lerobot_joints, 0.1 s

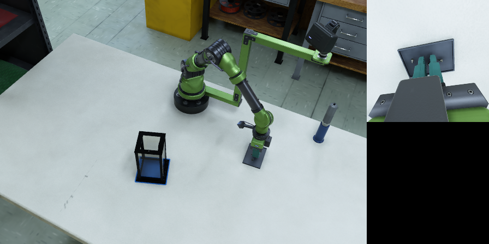R joints -49 36 23 106 -32 47 -24, 163 392 25, 0 3 -100, 100 7 0, 11. Camera 1149 536 1326, -58 -29 -76, -46 89 1
{"j1.pos": -48.6, "j2.pos": 35.6, "j3.pos": 23.4, "j4.pos": 105.7, "j5.pos": -31.9, "j6.pos": 47.4, "j7.pos": -24.1, "grip.pos": 12}

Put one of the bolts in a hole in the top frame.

{"j1.pos": -48.9, "j2.pos": 36.1, "j3.pos": 22.6, "j4.pos": 105.9, "j5.pos": -31.6, "j6.pos": 46.5, "j7.pos": -22.3, "grip.pos": 12}
